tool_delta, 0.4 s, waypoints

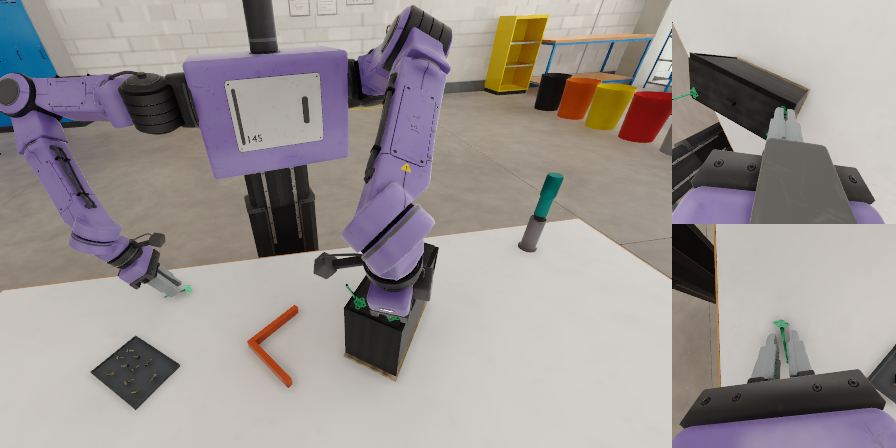R -429 545 544, 42 90 13, 30 0 -95, 17. L 86 375 318, 19 93 30, -31 35 -88, 4. Base. Camera 1334, -2 56 83, 100 4 0

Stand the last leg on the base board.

R500500511500500500500 L500501501500500500496 B500500500
